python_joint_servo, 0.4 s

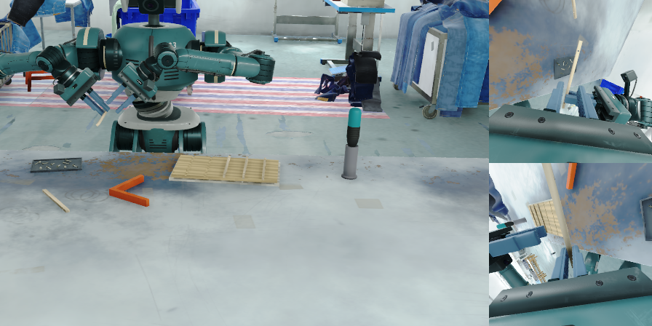R joints 83 62 -72 118 -62 65 53, 396 -120 176, 0 70 -71, -2 -71 -70, 9. L joints 94 26 -81 98 -71 57 70, 441 -79 204, 0 -71 -70, 0 -70 71, 26. Torso joints 259. Base. Camera 2243 206 705, -94 5 -35, 4 100 3
right.servo_j([1.449, 1.088, -1.257, 2.052, -1.074, 1.138, 0.929])
right.gripper.move(0.009)
left.servo_j([1.643, 0.450, -1.421, 1.718, -1.236, 0.988, 1.226])
left.gripper.move(0.026)
torso.move(0.259)
base.move(0.000, 0.000, 0.000)

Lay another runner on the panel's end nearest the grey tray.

right.servo_j([1.447, 1.080, -1.253, 2.055, -1.071, 1.134, 0.918])
right.gripper.move(0.000)
left.servo_j([1.645, 0.450, -1.422, 1.719, -1.238, 0.988, 1.229])
